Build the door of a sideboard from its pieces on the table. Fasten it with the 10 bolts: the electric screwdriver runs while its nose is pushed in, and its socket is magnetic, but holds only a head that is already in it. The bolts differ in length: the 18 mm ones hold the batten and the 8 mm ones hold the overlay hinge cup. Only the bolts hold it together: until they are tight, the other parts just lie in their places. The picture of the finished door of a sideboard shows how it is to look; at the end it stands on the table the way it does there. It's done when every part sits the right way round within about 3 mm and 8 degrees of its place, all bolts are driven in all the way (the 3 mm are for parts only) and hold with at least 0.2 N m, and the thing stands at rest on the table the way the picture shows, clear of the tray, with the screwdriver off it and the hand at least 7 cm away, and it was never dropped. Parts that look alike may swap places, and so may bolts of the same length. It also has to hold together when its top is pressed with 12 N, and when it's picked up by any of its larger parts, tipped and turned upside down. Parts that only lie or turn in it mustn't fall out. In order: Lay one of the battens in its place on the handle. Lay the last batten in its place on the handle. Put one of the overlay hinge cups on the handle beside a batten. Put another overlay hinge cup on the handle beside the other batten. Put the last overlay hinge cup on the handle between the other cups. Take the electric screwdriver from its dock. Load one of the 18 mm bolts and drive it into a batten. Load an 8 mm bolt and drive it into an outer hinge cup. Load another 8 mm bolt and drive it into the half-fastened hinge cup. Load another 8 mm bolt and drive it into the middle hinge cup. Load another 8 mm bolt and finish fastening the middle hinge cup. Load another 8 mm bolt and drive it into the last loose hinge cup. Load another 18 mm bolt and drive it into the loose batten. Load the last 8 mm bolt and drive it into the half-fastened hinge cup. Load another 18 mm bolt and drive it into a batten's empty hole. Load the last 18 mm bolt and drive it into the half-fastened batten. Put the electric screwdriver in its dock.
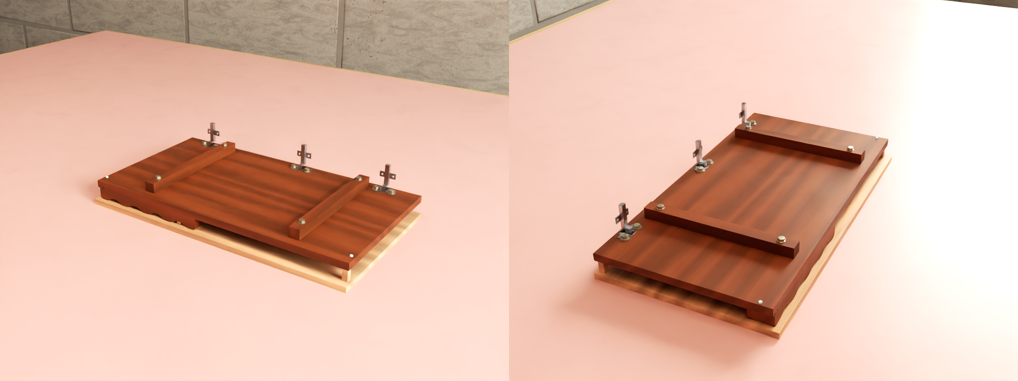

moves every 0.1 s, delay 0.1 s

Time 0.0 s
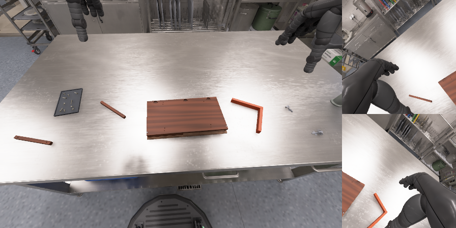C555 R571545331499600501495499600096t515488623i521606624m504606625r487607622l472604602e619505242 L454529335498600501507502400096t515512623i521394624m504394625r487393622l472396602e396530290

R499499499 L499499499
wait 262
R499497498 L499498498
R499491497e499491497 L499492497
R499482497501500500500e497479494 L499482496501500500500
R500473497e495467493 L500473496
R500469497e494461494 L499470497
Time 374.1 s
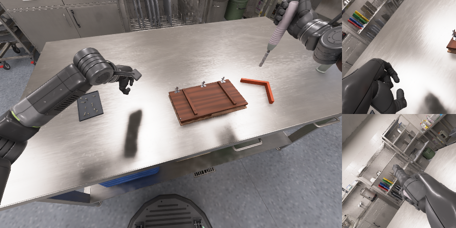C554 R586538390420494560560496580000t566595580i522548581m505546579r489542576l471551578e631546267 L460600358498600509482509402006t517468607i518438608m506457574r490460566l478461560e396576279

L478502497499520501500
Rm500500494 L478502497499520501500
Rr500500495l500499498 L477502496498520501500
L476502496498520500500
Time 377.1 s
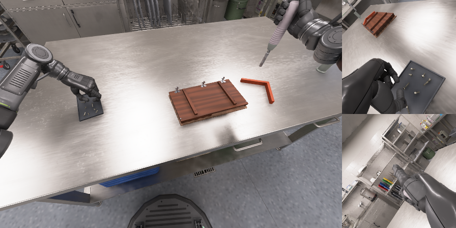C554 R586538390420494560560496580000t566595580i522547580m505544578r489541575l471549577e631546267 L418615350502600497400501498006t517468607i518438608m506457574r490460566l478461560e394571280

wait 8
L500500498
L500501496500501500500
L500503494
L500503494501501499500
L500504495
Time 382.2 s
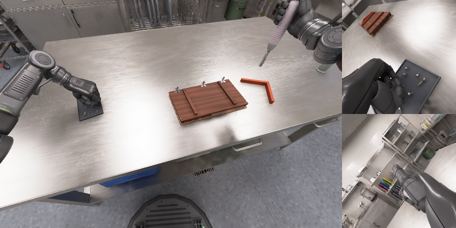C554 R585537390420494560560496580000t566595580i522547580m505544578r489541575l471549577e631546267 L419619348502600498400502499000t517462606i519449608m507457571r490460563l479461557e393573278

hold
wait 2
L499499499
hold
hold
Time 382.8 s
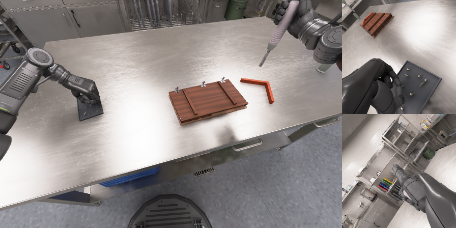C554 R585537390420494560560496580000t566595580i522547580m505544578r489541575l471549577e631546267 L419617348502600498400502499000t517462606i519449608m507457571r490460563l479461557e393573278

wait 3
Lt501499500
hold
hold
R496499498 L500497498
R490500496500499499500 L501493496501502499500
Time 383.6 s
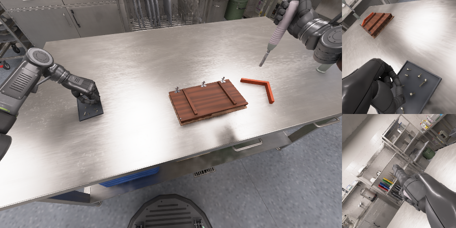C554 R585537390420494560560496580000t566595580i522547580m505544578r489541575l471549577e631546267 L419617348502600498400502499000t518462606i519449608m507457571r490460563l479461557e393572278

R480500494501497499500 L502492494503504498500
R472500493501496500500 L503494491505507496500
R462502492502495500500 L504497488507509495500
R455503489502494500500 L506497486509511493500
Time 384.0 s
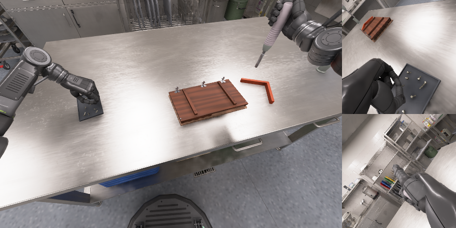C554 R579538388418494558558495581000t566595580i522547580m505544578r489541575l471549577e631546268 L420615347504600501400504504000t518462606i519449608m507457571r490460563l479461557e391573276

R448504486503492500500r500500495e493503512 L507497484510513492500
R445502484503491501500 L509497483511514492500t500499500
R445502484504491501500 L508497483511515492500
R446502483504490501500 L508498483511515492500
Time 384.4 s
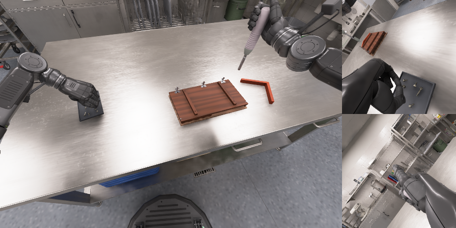C554 R560540383413491549550493586000t566595580i522547580m505544578r489541575l471549577e629547272 L423614341515598513403512522000t518462606i519449608m507457571r490460563l479461557e387576270

R447502481504489502500m500500494l500499498 L509498483511515491500
R447502479504489503500 L510499483511514491500
R446502477504488503500 L509499483511514492500
R447501478504488503500 L508499484511514492500
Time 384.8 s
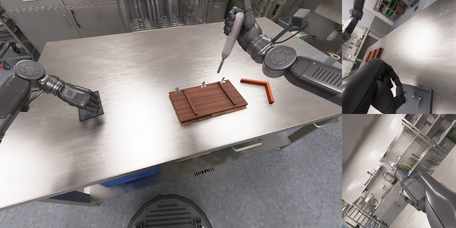C554 R539542376408485536538489592000t566595580i522547580m505544578r489540575l471549577e624552278 L427614335529593523411518543000t518462606i519449608m507457571r490460563l479461557e385579264

R447502478504487504500 L508499484511515492500
R447504478504487504500 L508499484511515492500
R448504476503486505500r500500495e477525519 L509499484510515492500
R448502475503485505500e475525519 L510499484510515492500e497504493
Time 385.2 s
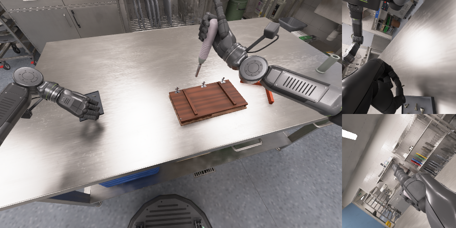C554 R518543367404479519523486596000t566595580i522547580m505544578r489540575l471549577e617560286 L430613329544585529424518562000t518462606i519449608m507457571r490460563l479461557e383582260

R450501473503484505500e473525517 L509499485511515492500
R451501471503484505500 L509498484511515492500
R452501469503484505500i501499495e471519515 L508498485511514492500
R452500468503483505500 L509498485510514492500
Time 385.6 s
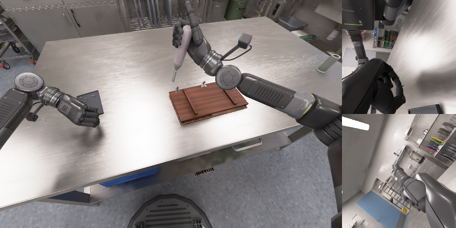C554 R498543356404471498503483598000t566595580i522547580m505544578r489540575l471549577e607570292 L434613323559575531440515578000t518462606i519449608m507457571r490460563l479461557e382583256

R453499467503482506500l500499498 L508498486509513493500
R454499467502482506500i500499495e470493520 L508499487509512494500
R455500466502481505500m500500494 L506500489508510494500
R457501466502481505500r500500495 L505499491507509495500
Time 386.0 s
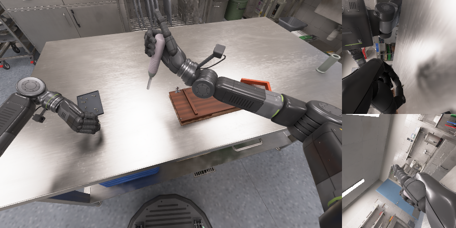C554 R479544343410463475482479596000t566595579i522546580m505544578r489540575l471548577e596572299 L437612317571565529456509589000t518462606i519449608m507457571r490460563l479461557e383585254

R461502468501482504500 L505499492505507496500
R466502472501484504500 L505498494504506497500
R473505477501487503500r500500495l500499498 L504498495503504498500
R480513482501490502500 L504498497502503499500
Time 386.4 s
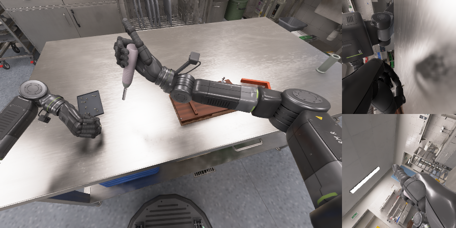C554 R464545330422458454460476589000t566595579i522546579m505543578r489539575l471548576e583569305 L439612314577558526466504594000t518462606i519449608m507457571r490460563l479461557e383587254

R488519489501494501500i500499495 L503499497501502499500
R495520495 L502499498
R499516498r500500495l500499498
R500510499501500500500
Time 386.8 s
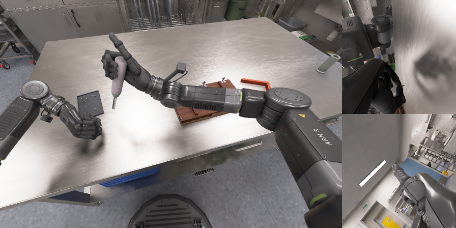C554 R458552325428457446452474584000t566595579i522545579m505543578r489539574l471548576e576571307 L440612313579556524469503595000t518462606i519449608m507457571r490460563l479461557e384587254

R501505499m500500494
Ri500499494r500500494
Rl500499498
hold
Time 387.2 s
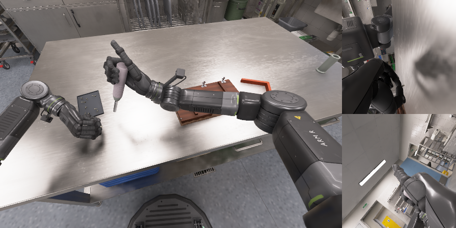C554 R458555325428457446452474584000t566595579i522545579m505543577r489539574l471547576e575572306 L440612313579556524469503595000t518462606i519449608m507457571r490460563l479461557e384587254

hold
Rm500500494 Li500502498m500500499r500499499
Rl500499498 Lt500498499i501503498m500500498r500499498l500500499
Ll500499498
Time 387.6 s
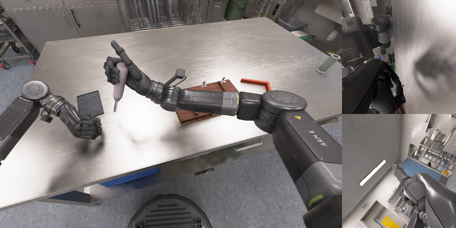C554 R458555325428457446452474584000t566595579i522545579m505542577r489538573l471547576e575572306 L440612313579556524469503595000t518462606i519449608m507457571r490459563l479461557e384587254

Lm500500498r500499498
Rm500501494 Lt499498499m500499498
Ll501500499
Lr500500499
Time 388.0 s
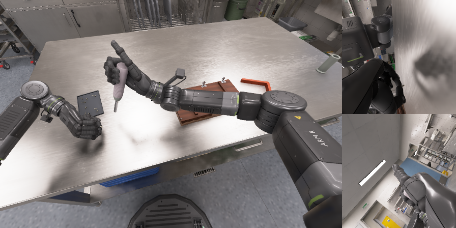C554 R458555325428457446452474584000t566595579i522545579m505542577r489538573l471546576e575572306 L440612313579556524469503595000t518462606i520449608m507456569r490458561l478460555e384587254

Lm500500499
hold
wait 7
Lt501498500
hold
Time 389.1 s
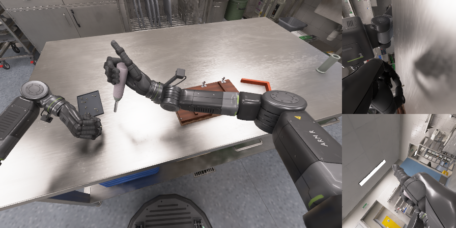C554 R458555325428457446452474584000t566595579i522545579m505542577r489538573l471546576e575572306 L440612313579556524469503595000t517462606i520449608m507456567r490459560l479460554e384587254

hold
hold
Lt500498499
hold
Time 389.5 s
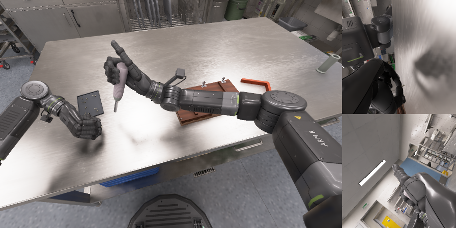C554 R458555325428457446452474584000t566595579i522545579m505542577r489538573l471546576e575572306 L440612313579556524469503595000t518462607i520449608m507456567r490459560l479460554e384587254

hold
hold
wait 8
Li500504497
hold
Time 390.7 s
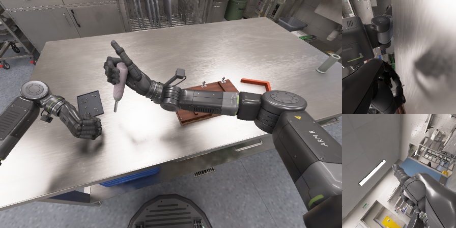C554 R458555325428457446452474584000t566595579i522545579m505542577r489538573l471546576e575572306 L440612313579556524469503595000t518462606i520449608m507456567r490459560l479460554e384587254

hold
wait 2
R500497496500502501500
R499496493499504501500
R498496489498506502500
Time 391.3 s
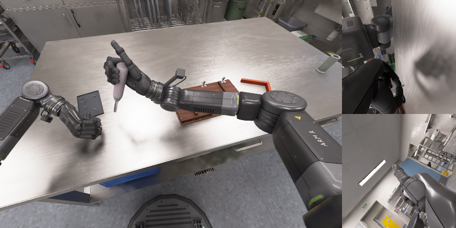C554 R458555324427457446453474584000t566595579i522545579m505542577r489538573l471546576e575573306 L440612313579556524469503595000t518462606i519449608m507456567r490459560l479460554e384587254

R497495486497508502500
R495495483496510502500
R495495482496510502500
R494498483497509502500
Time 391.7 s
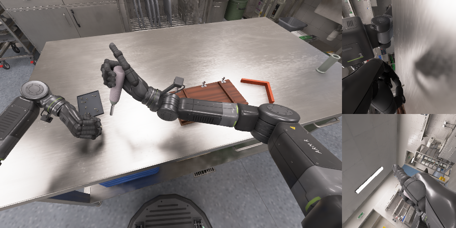C554 R456554320424453456463477590000t566595579i522544579m505542577r489538573l471546576e575583302 L440612313579556524469503595000t518462606i519449608m507456567r490459560l479460554e384587254

R494500484497509502500
R494501486498507502500
R494502488498505502500
R496501491499504501500
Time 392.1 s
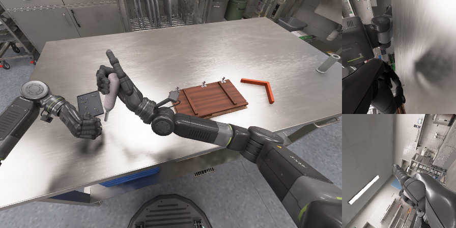C554 R454554315420449468474480595000t566595579i522544579m505542577r489538573l471546576e571599293 L440612313579556524469503595000t518462606i519449608m507456567r490459560l479460554e384587254

R497501494499503501500
hold
hold
hold
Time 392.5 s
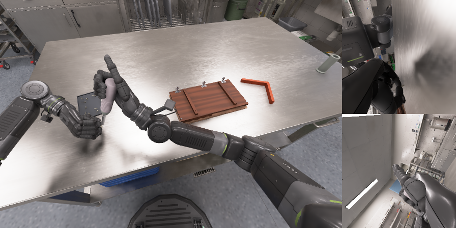C554 R452555313420447472478482596000t566595579i522544579m505542577r489538573l471546576e568604289 L440612314579556524469503595000t518462606i519449608m507456567r490459560l479460554e384587254

hold
R501498498
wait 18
R496499501499500497500
R488499504496499494500
R487500503496499494500
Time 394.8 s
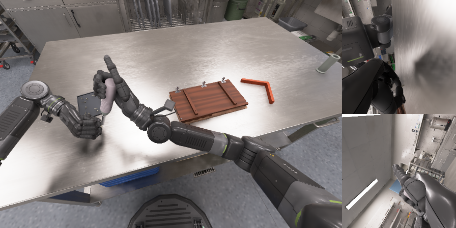C554 R452555313419448472478482596000t566595579i522544579m505542577r489538573l471546576e568604288 L440612314579556524469503595000t518462606i519449608m507456567r490459560l479460554e384587254

R492501501 L500498499
R498502500
R500502499
R501501499
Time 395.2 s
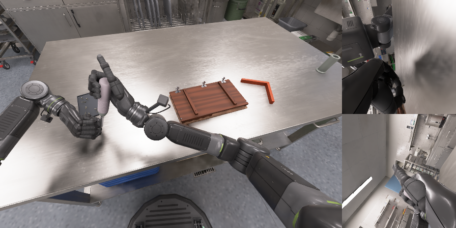C555 R449560313416451475478487597000t566595579i522544579m505542577r489538573l471546576e565609284 L441616312580556523471503596000t518462606i519449608m507456567r490459560l479460554e384591254

hold
R500499499
R500499500
hold
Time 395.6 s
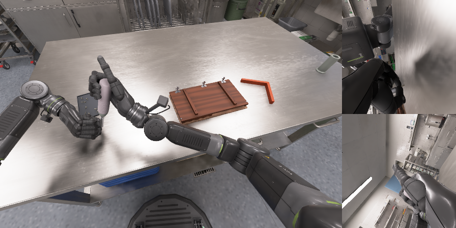C554 R448557314417451473477487596000t566595579i522544579m505542577r489538573l471546576e564606287 L440612314579556524469503595000t518462606i519449608m507456567r490459560l479460554e384587254

R500499500
R500498500
hold
R499497500500500500500
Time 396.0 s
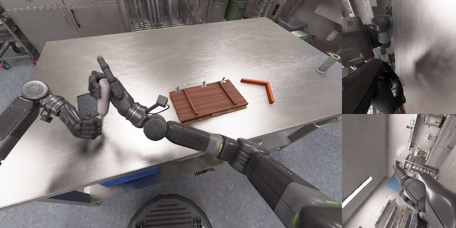C554 R447557315417451473477487596000t566595579i522544579m505542577r489538573l471546576e564605288 L440612314579556524469503595000t518462606i519449608m507456567r490459560l479460554e384587254

R498498502499500499500l500499498
R497497503498499498500r500501494
R496497504498499497500
R496497505497498497500 Li500502500
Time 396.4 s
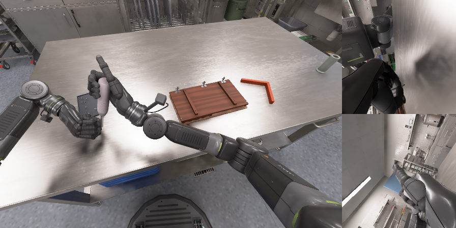C554 R446557316416452474476489596000t566595579i522544579m505542577r489538573l471546576e564605288 L440612314579556524469503595000t518462607i519450607m507456567r490459560l479460554e384587254

R495498505497498497500 L502499499t500496498i500502500
R496498504498499497500
R497498502499499498500r500501494l500499498
R499497501499500499500 L501498499
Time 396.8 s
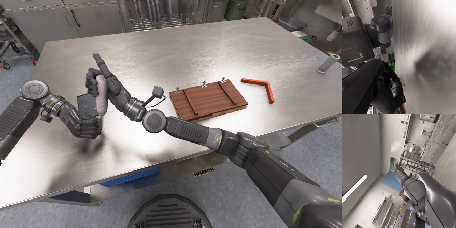C554 R444557318415455474473495596000t566595579i522544579m505542577r489537573l471545575e563601291 L440612314579556524469503595000t518461606i519451607m507456567r490459560l479460554e384587254

Rm500501494
R502496499 L501499499i500501499
R502495499
R503492499
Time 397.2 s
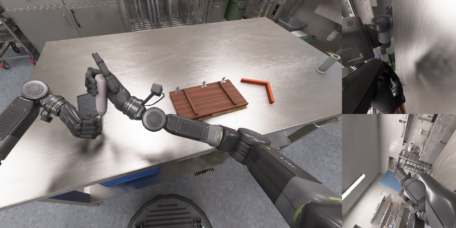C554 R444557319414455474473496596000t566595579i522544578m505542577r489537573l471545575e564599293 L440612314579556524469503595000t518461606i519451607m507456567r490459560l479460554e384587254

R503491500 Li500503499
R504489500 L501498499i500502499
R504488501
R506487503
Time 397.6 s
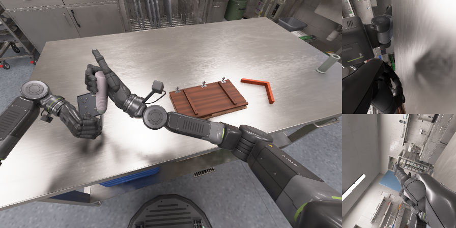C554 R444554319414455474473496596000t566595579i522544578m505542577r489537573l471545575e565597295 L440612314579556524469503595000t518461606i519450607m507456567r490459560l479460554e384587254

R508488506 L501499500
R511490509
R514494513
R516499515502500501500
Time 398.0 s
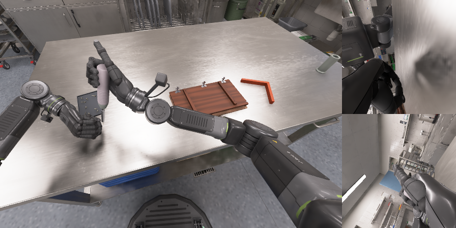C554 R447550322414455474473496596000t566595579i522544578m505542577r489537573l471545575e567594297 L440612314579556524469503595000t518461606i519450607m507456567r490459560l479460554e384587254

R518504515504501503500
R517508513505502504500
R516511512504503504500
R514510510503502503500
